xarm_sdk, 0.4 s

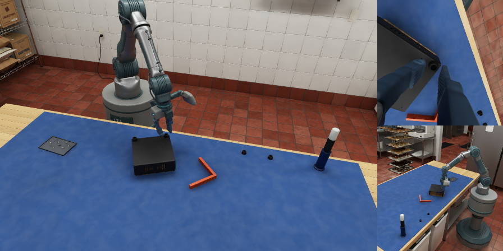R 398 366 106, -9 9 -99, -71 70 13, 30. Base. Camera 1375 664 884, -79 -16 -59, -23 97 3
arm.set_servo_cartesian([397.7, 366.5, 106.3, 172.4, 0.2, -134.7])
arm.set_gripper_position(286)
base.move(0.0, 0.0, 0.0)

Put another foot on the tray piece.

arm.set_servo_cartesian([397.9, 366.9, 116.2, 172.4, 0.2, -134.6])
base.move(0.1, -0.2, 0.0)
